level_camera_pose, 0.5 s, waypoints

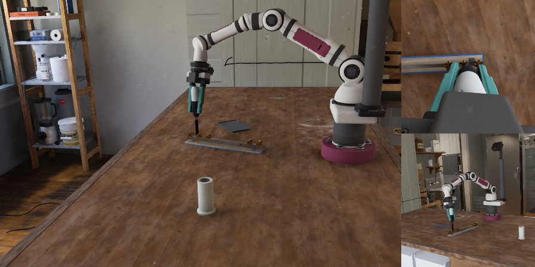R -37 382 1469, -15 97 -21, -81 0 58, 30. Camera 516, -1 31 95, 100 4 0
R491596617485597479419500558030

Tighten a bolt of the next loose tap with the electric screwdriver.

R491597617485597479419500558000
